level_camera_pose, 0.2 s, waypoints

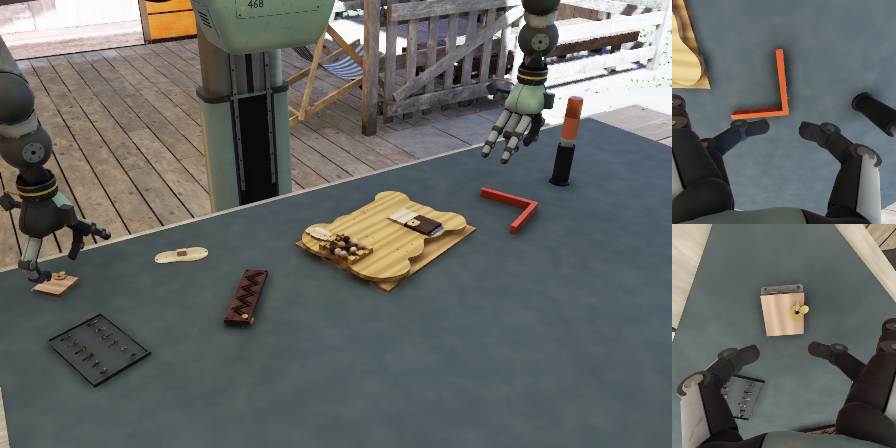R -489 596 888, 0 100 2, 30 -2 95, 52, tips 0 -36 131, 23 102 129, 0 34 133, -23 103 129. L 398 507 1214, 0 100 -1, 72 1 70, 30, tips 0 25 129, 23 -103 129, 0 -23 131, -23 -102 129. Base. Camera 644, 0 50 87, 100 0 0
R378649472500600502530498595052t500500500i500500500m500500500r500500500 L600627553500600499572501570030t500500500i500500500m500500500r500500500 B500500500

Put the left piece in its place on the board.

R377650472500600502530498595052m500501500r500499500 L599627553500600499572501570031r500501500
